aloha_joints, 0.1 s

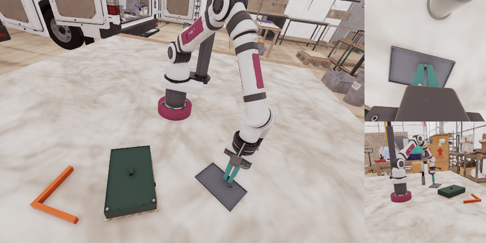R joints -40 46 96 -16 42 -121, 343 276 791, 5 -2 -100, 43 90 0, 6. Camera 697 155 1258, -78 -12 -62, -23 97 10
[-0.705, 0.809, 1.669, -0.271, 0.741, -2.119, 0.08]

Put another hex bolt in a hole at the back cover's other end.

[-0.700, 0.814, 1.660, -0.266, 0.762, -1.851, 0.00]
